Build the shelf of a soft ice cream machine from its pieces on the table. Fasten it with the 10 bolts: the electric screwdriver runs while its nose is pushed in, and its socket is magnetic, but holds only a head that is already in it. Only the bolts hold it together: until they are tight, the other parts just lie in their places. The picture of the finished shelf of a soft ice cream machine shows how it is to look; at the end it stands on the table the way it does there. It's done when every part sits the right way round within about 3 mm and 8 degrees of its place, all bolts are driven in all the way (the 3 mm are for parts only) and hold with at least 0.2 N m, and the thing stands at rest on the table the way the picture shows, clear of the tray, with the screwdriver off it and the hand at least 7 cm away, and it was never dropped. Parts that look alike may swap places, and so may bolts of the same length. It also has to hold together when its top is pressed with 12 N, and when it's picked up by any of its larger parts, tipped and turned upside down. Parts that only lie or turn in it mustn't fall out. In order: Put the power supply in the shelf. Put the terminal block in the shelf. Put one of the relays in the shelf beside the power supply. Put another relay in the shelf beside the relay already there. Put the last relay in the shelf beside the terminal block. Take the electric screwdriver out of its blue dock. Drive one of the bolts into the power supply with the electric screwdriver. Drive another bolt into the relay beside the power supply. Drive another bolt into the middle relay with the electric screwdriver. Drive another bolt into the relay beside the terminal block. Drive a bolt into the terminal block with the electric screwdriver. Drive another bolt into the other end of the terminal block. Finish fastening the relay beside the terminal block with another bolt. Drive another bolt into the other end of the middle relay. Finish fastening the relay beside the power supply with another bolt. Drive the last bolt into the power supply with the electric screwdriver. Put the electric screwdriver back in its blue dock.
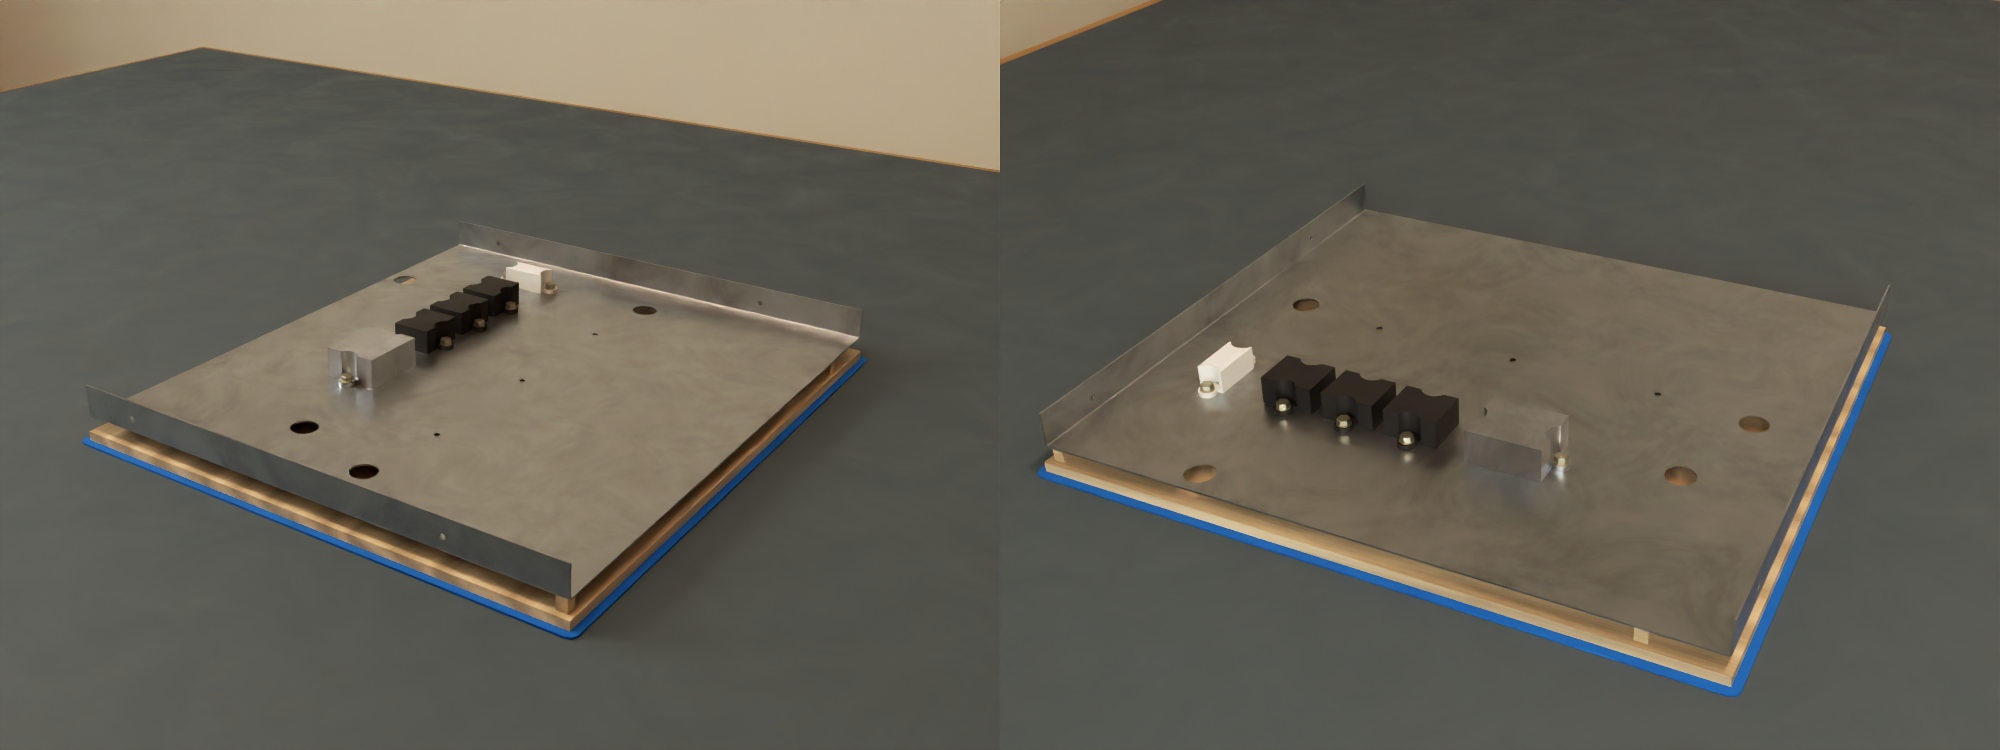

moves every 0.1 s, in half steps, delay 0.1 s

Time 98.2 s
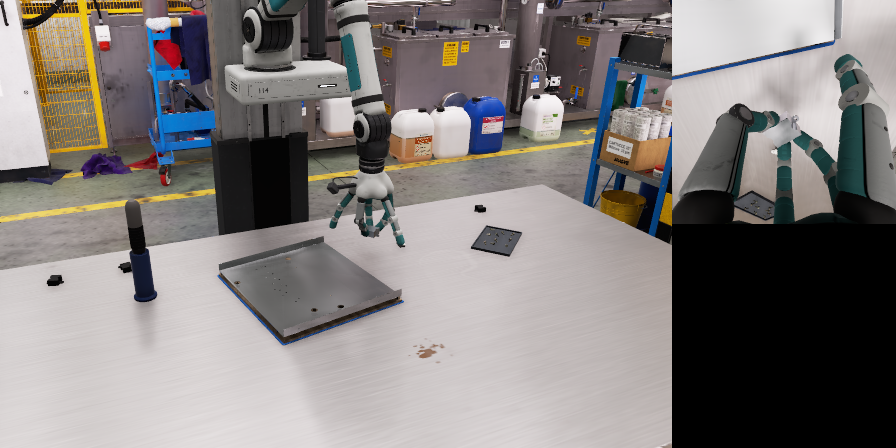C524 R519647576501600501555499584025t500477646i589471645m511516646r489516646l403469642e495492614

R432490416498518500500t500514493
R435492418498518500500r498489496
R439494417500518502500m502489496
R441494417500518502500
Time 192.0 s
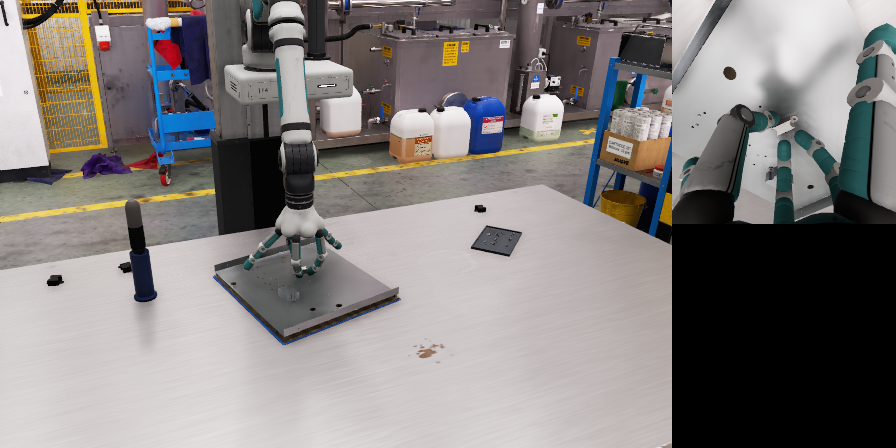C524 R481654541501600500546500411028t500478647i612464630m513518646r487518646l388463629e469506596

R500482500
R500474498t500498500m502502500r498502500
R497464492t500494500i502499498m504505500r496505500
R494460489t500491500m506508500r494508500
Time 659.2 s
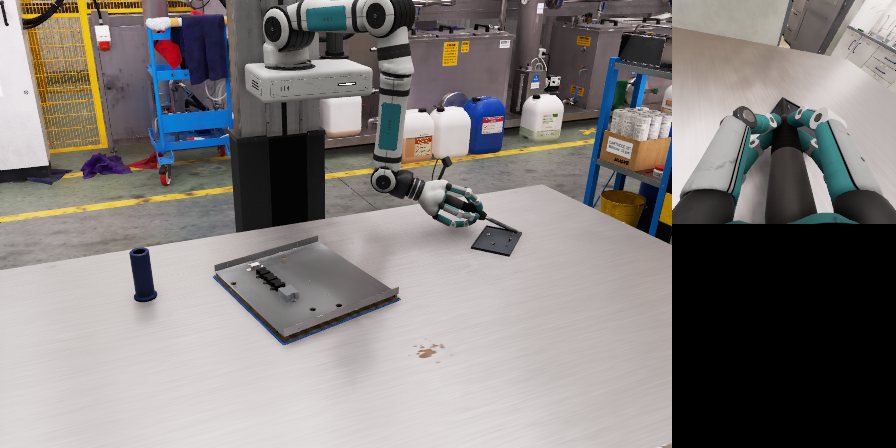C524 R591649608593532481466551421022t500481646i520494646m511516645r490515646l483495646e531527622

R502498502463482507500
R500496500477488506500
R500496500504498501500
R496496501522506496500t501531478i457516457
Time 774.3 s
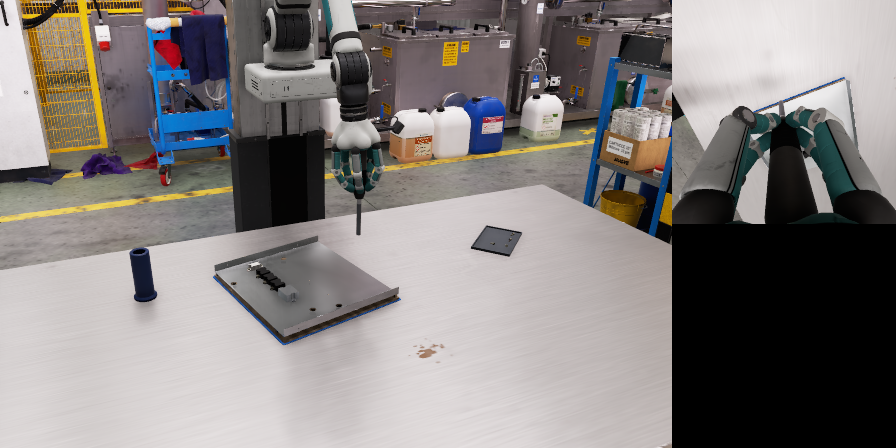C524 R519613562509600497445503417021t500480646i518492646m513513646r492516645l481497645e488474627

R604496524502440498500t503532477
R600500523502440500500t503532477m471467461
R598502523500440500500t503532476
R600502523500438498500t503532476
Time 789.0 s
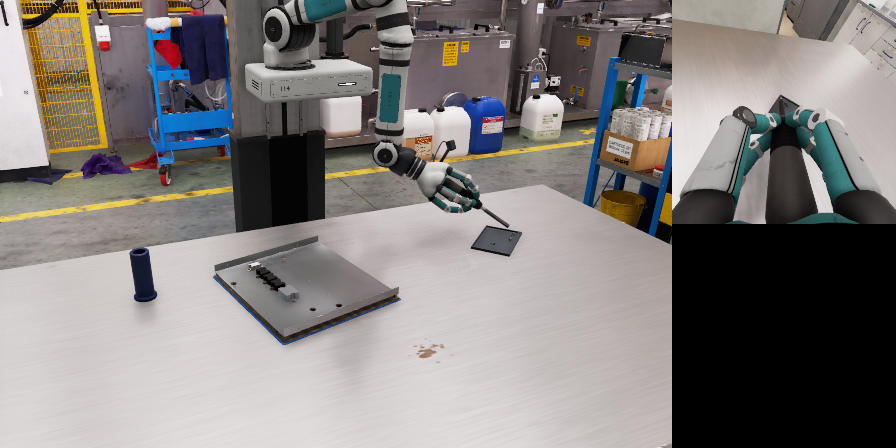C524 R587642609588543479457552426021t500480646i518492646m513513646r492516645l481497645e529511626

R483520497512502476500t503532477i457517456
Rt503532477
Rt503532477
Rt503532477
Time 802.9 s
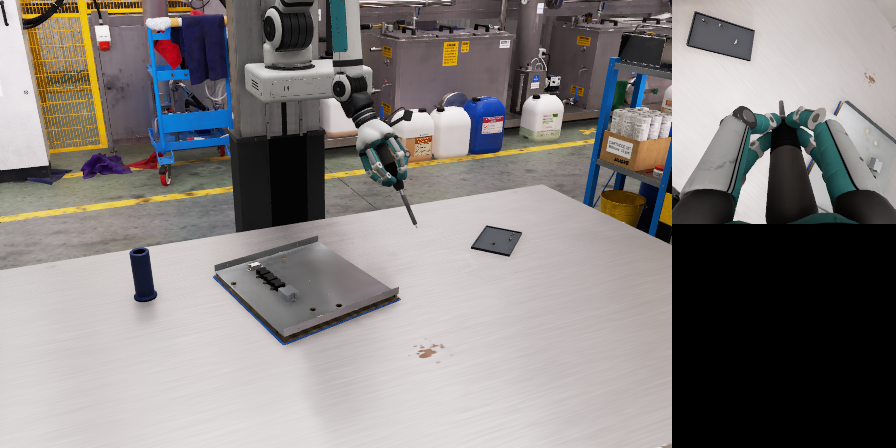C524 R531618586539581455409525466021t500480646i518492646m513513646r492516645l481497645e492468637

R413484446515528518500t503531478
R415484444515528516500t503531478
R415484442515526516500t503531478
R412486438517524513500t503531478
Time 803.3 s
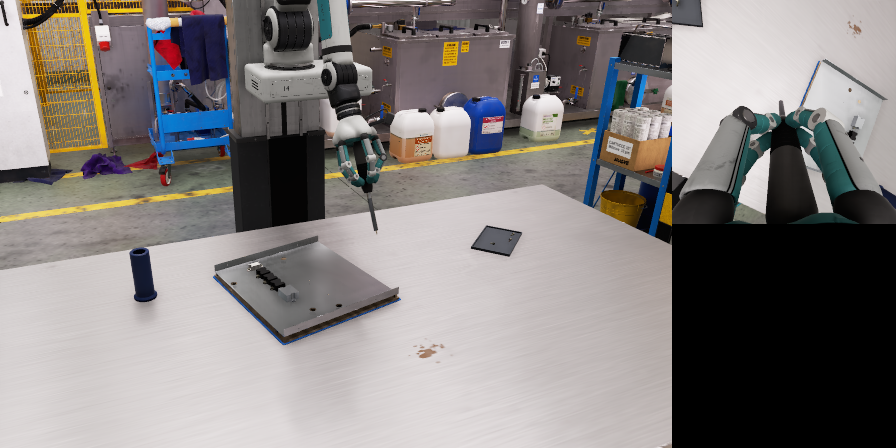C524 R513615575520589459402516487021t500480646i518492646m512513646r492516645l481497645e484466638

R410488437516524511500t503531478
R409494435518524509500t503531478
R412498436518524509500t503531478
R414502438517524507500t503531478
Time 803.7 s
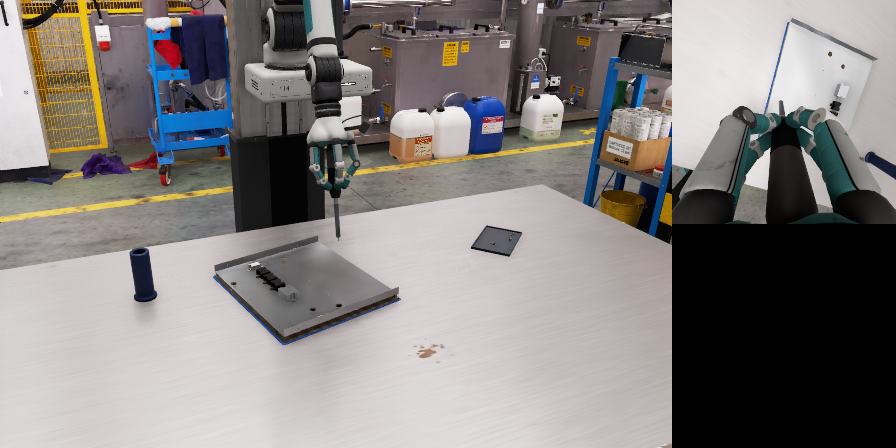C524 R497614564508594467400509503021t500480646i518492646m512513646r492516645l482497645e479467634

R415504442517524505500t503531478
R412504440517526503500t503531478r520466467
R412508440516526501500t503531478
R417516444516524499500t503531478
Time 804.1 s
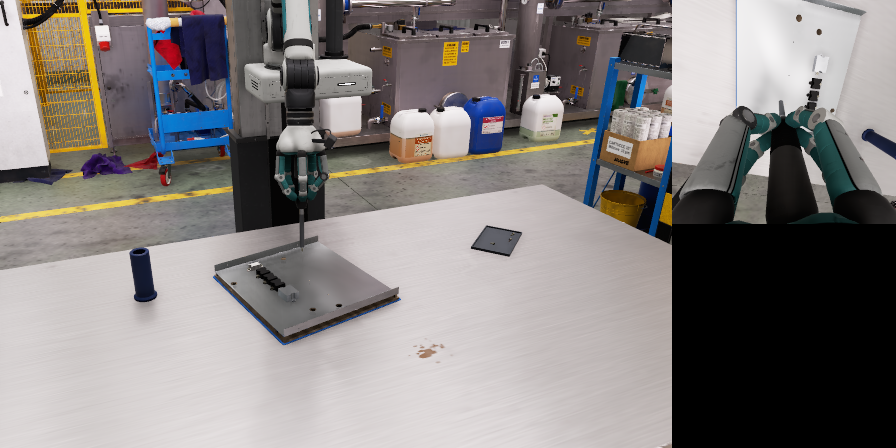C524 R479616552500598480403504522021t500480646i518492646m512513646r492516645l482497645e472473625

R431520453514520498500t503531478
R452520470508512499500t503531478
R473514484504506499500t503531478
R489506494t503531478
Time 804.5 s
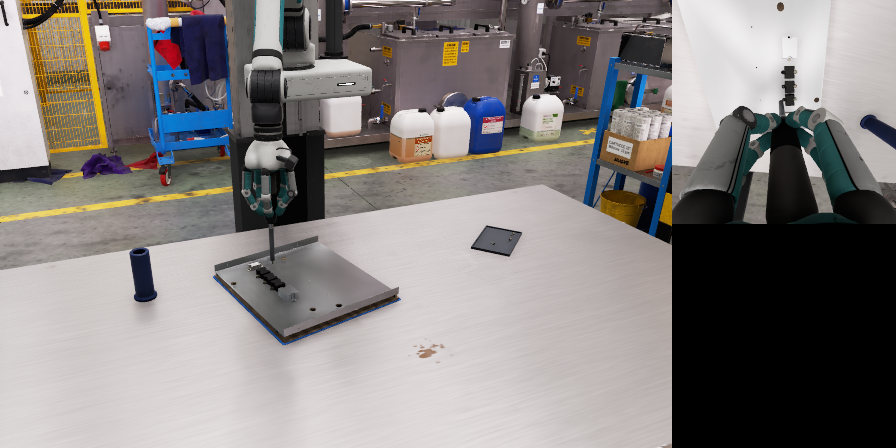C524 R464620542499600490407503536021t500480646i518492646m512513646r492516645l482497645e466481616

Rt503531478
R500496502t503531478
Rt503531478
Rt503531478
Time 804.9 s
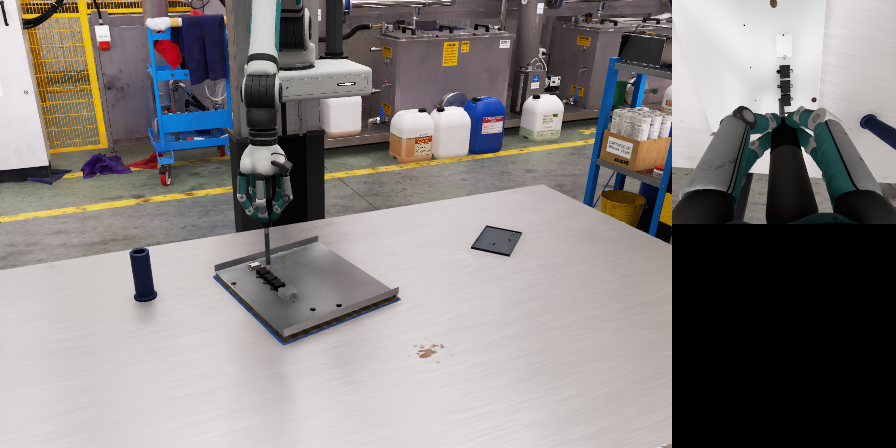C524 R463621541499600491407503537021t500480646i518492646m512513646r492516645l482497645e465483614

Rt503531478
Rt503531478
Rt503531478
Rt503531478
Rt503531478
Rt503531478l541507462
Rt503531478
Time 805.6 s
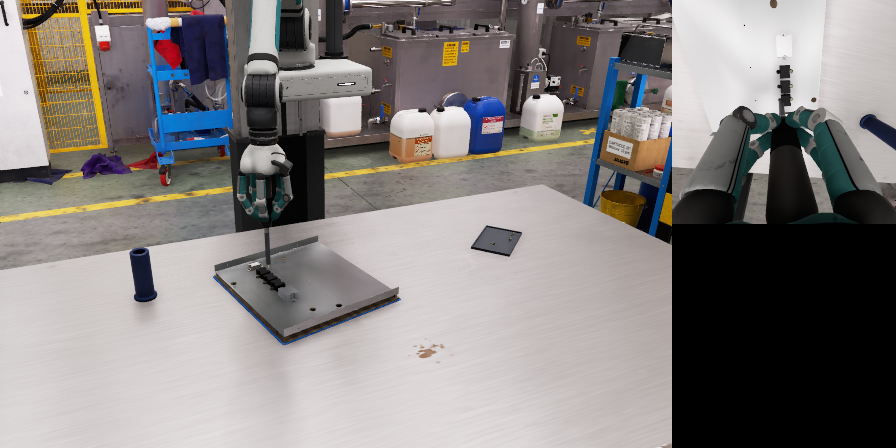C524 R463621541499600491407503537021t500480646i518492646m512513646r492516645l482497645e465483615

Rt503531478
Rt503531478
Rt503531478
Rt503531478
Rt503531478
R499500504t503531478
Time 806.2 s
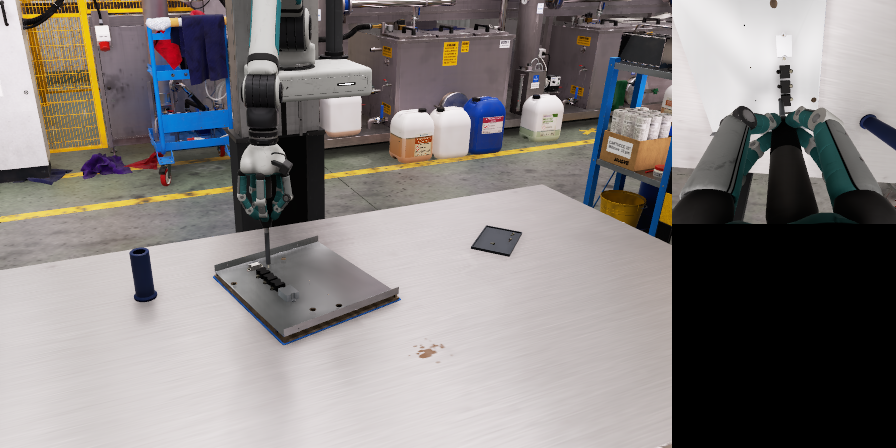C524 R463621541499600491407503537021t500480646i518492646m512513646r492516645l482497645e465483615

R499504504t503531478
R499508504t503531478
R501510504t503531478
R501510504t503531478
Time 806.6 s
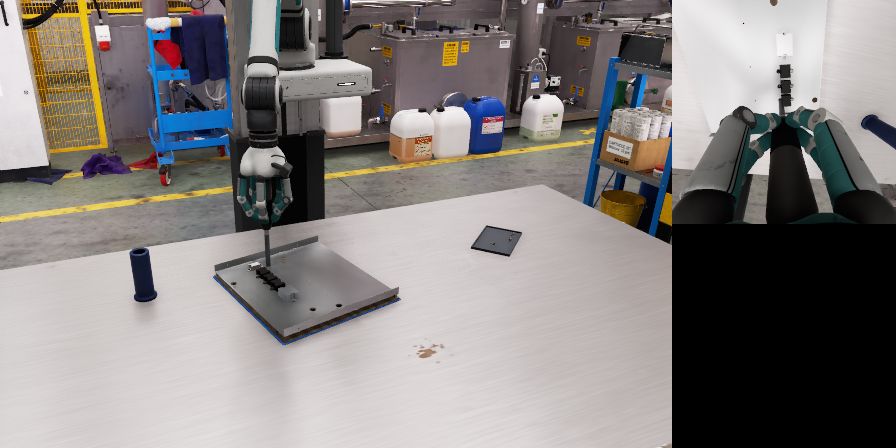C524 R463623541499600491407503537021t500480646i518492646m512513646r492516645l482497645e465483614

R501508504t503531478
R500504502t503531478
R500502502t503531478
R500500502t503531478
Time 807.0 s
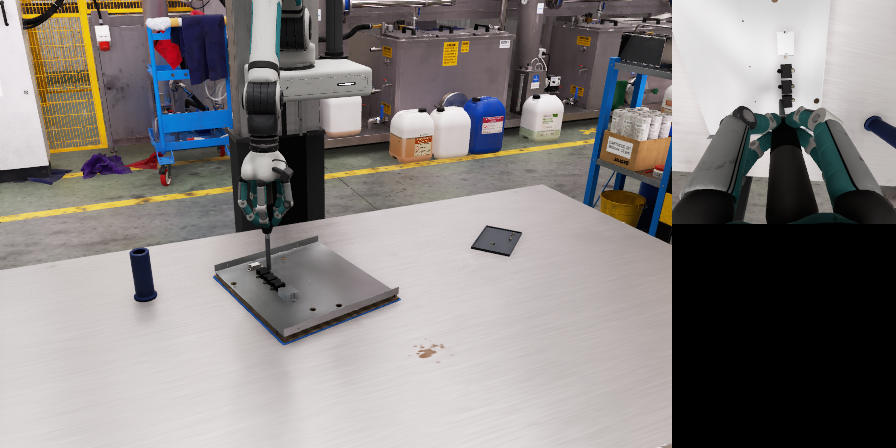C524 R463625541499600491407503537021t500480646i518492646m512513646r492516645l482497645e465485613

Rt503531478
Rt503531478
Rt503531478m471467462
Rt503531478
Rt504531478
R498500502t504531478
R498504502t504531478
R499506504t504531478
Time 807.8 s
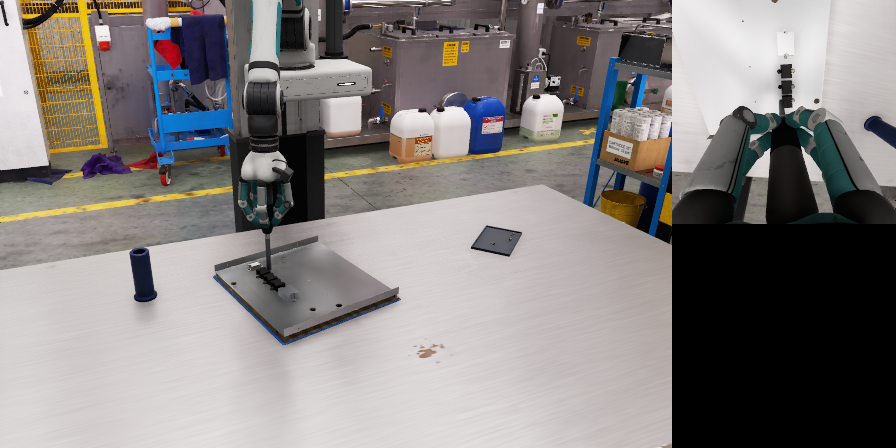C524 R463625541499600491407503537021t500480646i518492646m512513646r492516645l482497645e465485613

R500506502t504531478
R500506502t504531478
R500502502t504531478
R501502504t504531478
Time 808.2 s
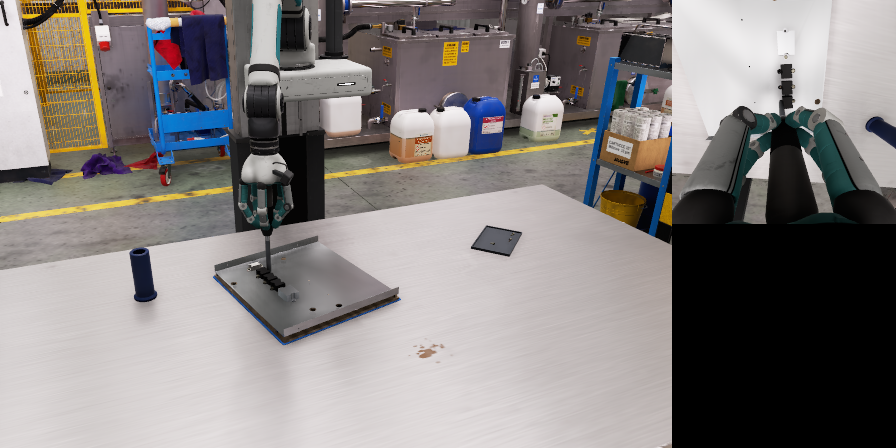C524 R463626541499600491407503537021t500480646i518492646m512513646r492516645l482498645e465486612

R499506504t504531478
Rt504531478
R496506503t504531478
Rt504531478i457517457
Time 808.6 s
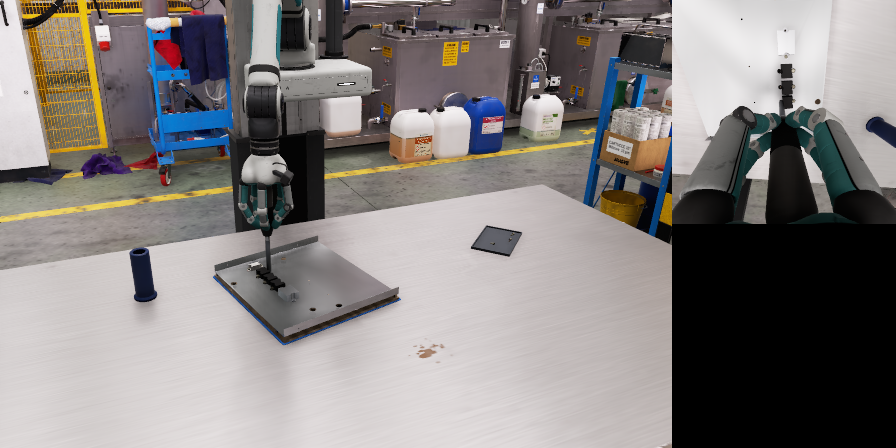C524 R463627542499600490407503537021t500480646i518492646m512513646r492516645l482497645e465486612

R498506502t504531478
R500506502t504531478i457517456
Rt504531478
Rt504531478
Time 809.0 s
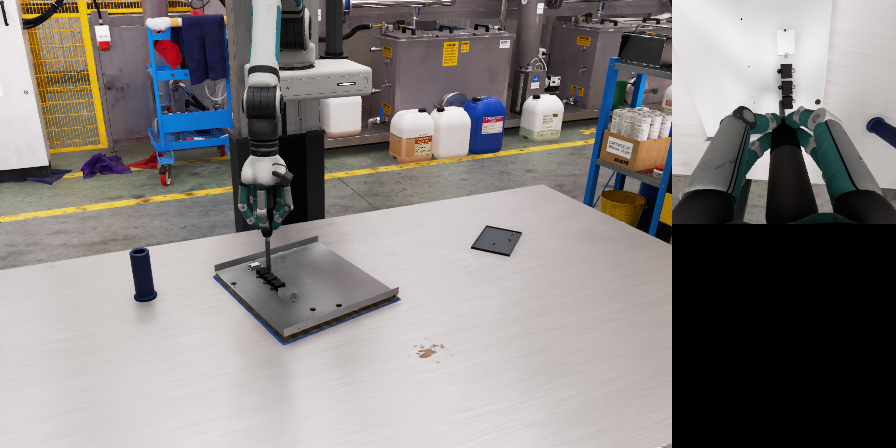C524 R463627542499600490407503537021t500480646i518492646m512513646r492516645l482498645e465486612

Rt504531478
Rt504531478i458517457
Rt504531478r519465467
R500506502t504528481i461516463m474471469r517468472l539505468
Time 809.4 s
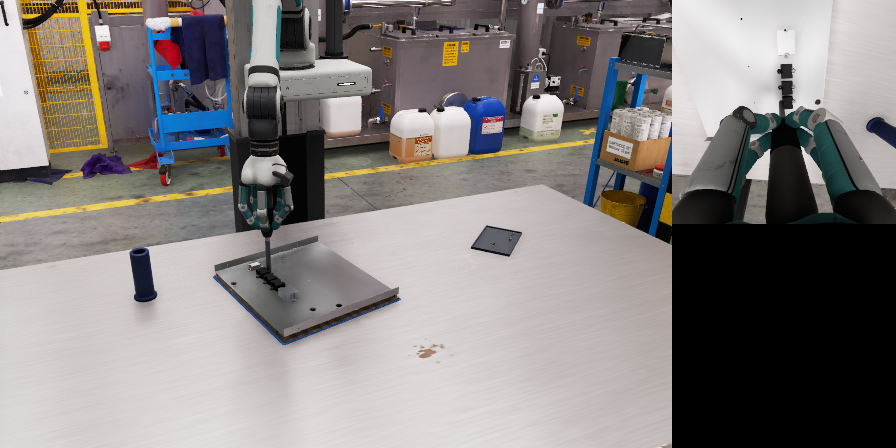C524 R463627542499600491407503537021t500480646i517492646m512513646r492516645l481498645e465486612

R499512504t504523486i466514472m477476477r513473480l533503476
R499516504t503519489i471513478m481480483r510477485l528502481
R499518504t503517491i474512481m483483486r508480488l525501484
R501522504t500516491i479509487m485483486r510482488l521503488
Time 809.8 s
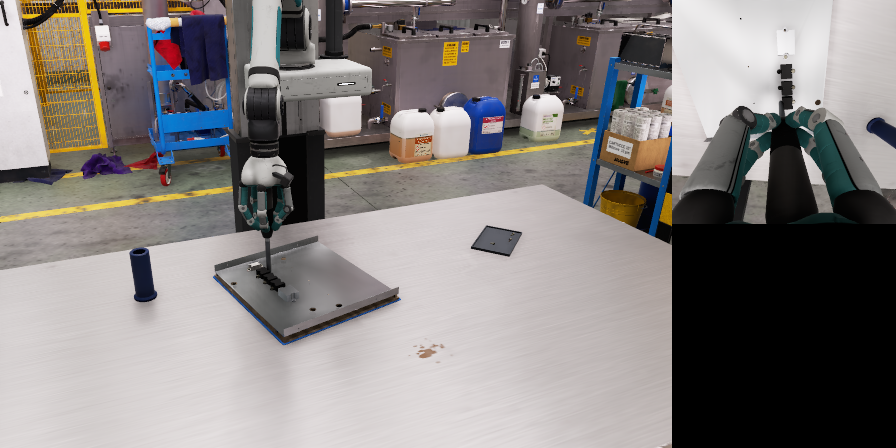C524 R463628541499600490407503537022t500480646i518493646m512513646r491516645l481497645e465486611

R501524506t500515493i481508489m486484488r509483490l519503490
R499524506t500514493i482507490m487485489r508484491l518502491
R499526506t500513493i483507490m487486489r508485491
Rt500513494m488487490r507486492l517502492
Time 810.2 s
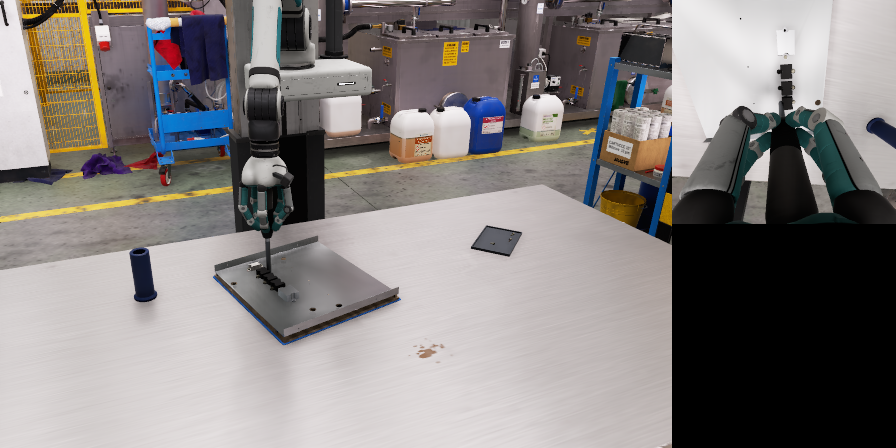C524 R463628542499599490407503537022t500480646i518492646m512513646r491517645l481497645e465487611

Rt500512494i484507491l516501492
R499528506m488487491
Rl516501493
Ri485507491m488488491r506487493
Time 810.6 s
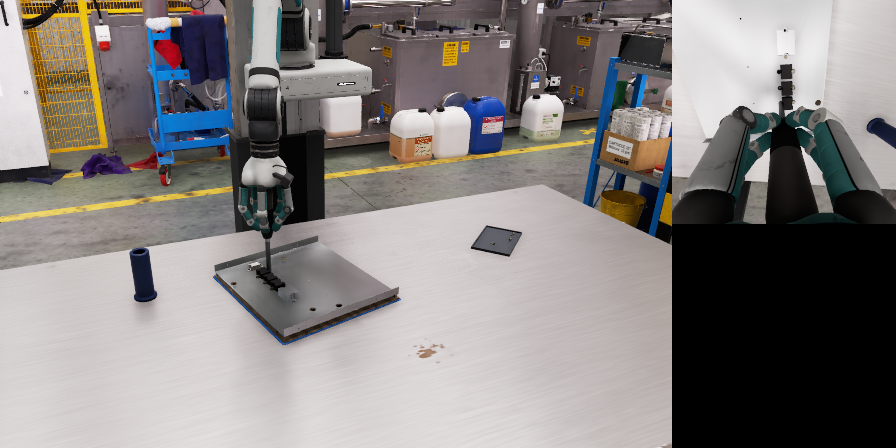C524 R463628542499599490407503537022t500480646i518492646m512513646r491517645l481497645e465487611

Rl515501493
hold
Ri485507492
hold
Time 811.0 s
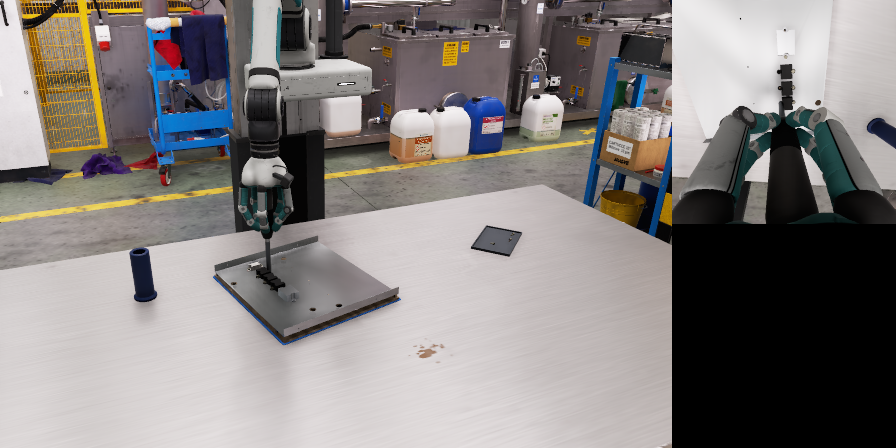C524 R463628542499599490407503537022t500480646i518492646m512513646r491517645l480497645e465487611

hold
R499528506
Rm489488492
hold
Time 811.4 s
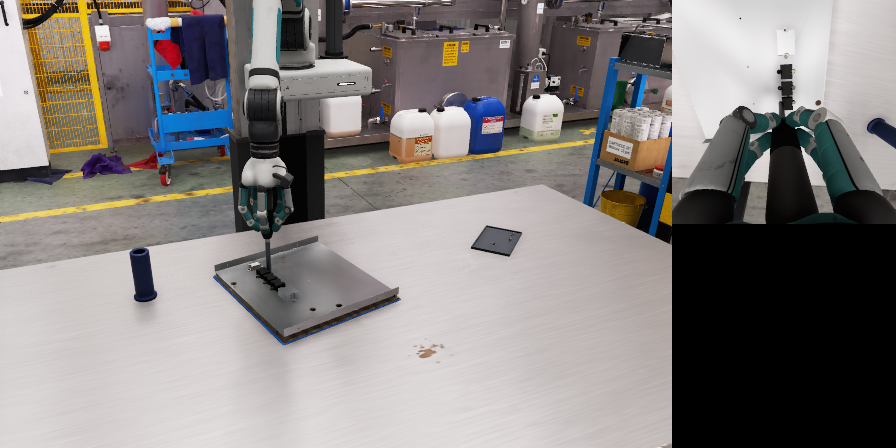C524 R463628542499599490407503537022t500480646i518492646m512513646r491517645l480497645e465487611

hold
hold
R499526504
hold
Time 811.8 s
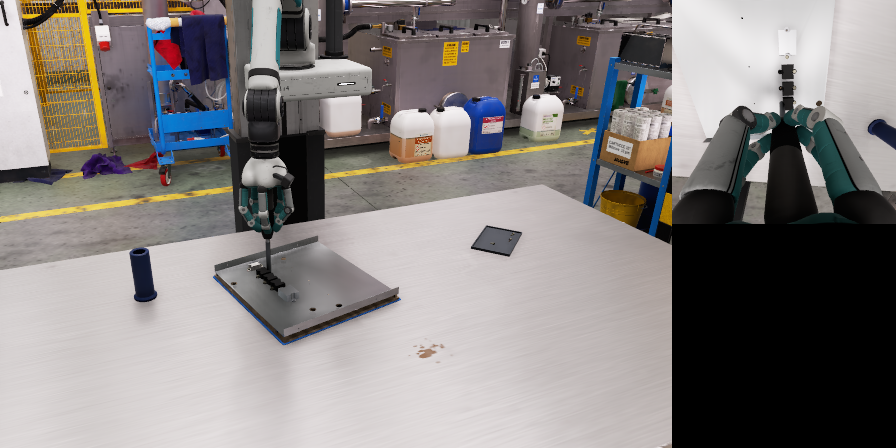C524 R463629542500599490407503536023t500479647i518489646m515511646r494518645l481500645e465487611

hold
Rt500512494
hold
hold
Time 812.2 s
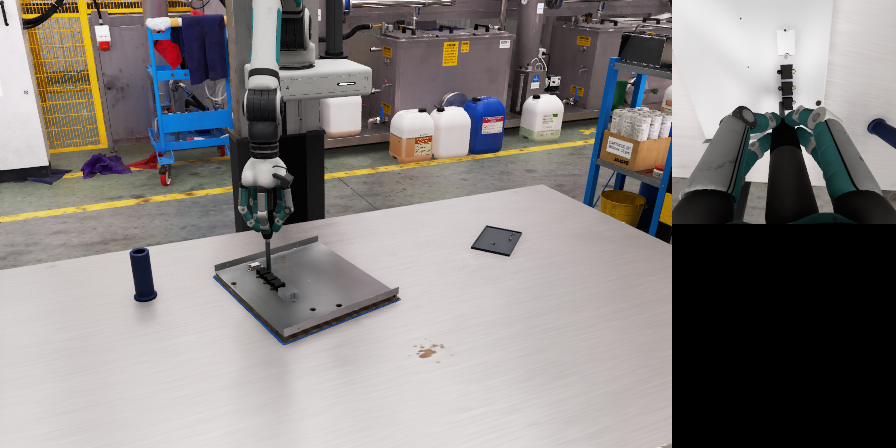C524 R463629542499599490407503537023t500479647i518491646m514512646r493518645l481498645e465487611

R499528506
hold
hold
hold
